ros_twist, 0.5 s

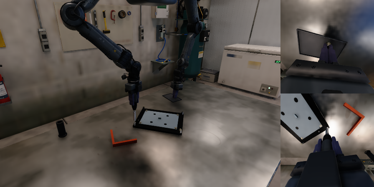R 129 -260 177, 0 0 -100, 22 -98 0, 32. L 25 254 19, -3 -11 -99, 99 -12 -1, 5. Base. Camera 814 -782 608, -70 58 -40, 64 77 -1

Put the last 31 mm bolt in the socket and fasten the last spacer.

right_twist: {linear: {x: 0.001, y: -0.007, z: -0.004}, angular: {x: 0.00, y: 0.00, z: 0.00}}
right_gripper: {position: 0.022}
left_twist: {linear: {x: 0.000, y: 0.000, z: 0.000}, angular: {x: 0.00, y: 0.00, z: 0.00}}
left_gripper: {position: 0.000}
cmd_vel: {linear: {x: 0.000, y: 0.000}, angular: {z: 0.000}}
